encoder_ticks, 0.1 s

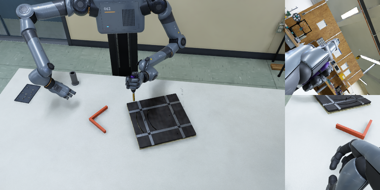R joints 37 89 -62 106 124 -58 -36, 397 -325 67, -51 9 -86, 54 81 -23, 2, tips 17 33 108, 25 60 109, 6 43 75, -13 41 66. L joints 1 32 -39 118 43 14 70, 511 -1 261, 15 -95 26, -96 -21 -21, 0, tips 69 -94 79, 25 -47 84, 6 -37 73, -13 -38 73. Torso joints 654. Base. Camera 1411 43 1087, -69 5 -73, 7 100 0
2468,3062,1339,3258,3458,1393,1634,2,17,33,108,25,60,109,6,43,75,-13,41,66,2059,2413,1602,3389,2540,2207,2848,0,69,-94,79,25,-47,84,6,-37,73,-13,-38,73,654,0,0,2048

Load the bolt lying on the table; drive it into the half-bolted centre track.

2456,3057,1354,3226,3456,1316,1460,2,17,33,108,25,60,109,6,44,74,-13,41,66,2052,2423,1610,3385,2540,2217,2849,0,67,-95,79,25,-46,81,6,-39,70,-13,-39,70,654,0,0,2048
